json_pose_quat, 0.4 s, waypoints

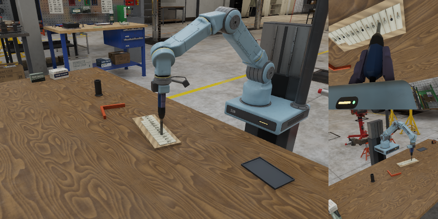R 676 -43 162, 0 0 -100, 37 93 0, 28. Base. Camera 1269 695 551, -58 -71 -40, -78 63 0
{"arm": {"position": [0.676, -0.043, 0.162], "rotation": [0.000, -0.191, -0.982, -0.001], "gripper": 0.028}, "base": [0.000, 0.000, 0.000]}

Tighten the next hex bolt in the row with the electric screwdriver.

{"arm": {"position": [0.674, -0.055, 0.163], "rotation": [-0.003, -0.189, -0.981, -0.044], "gripper": 0.000}}
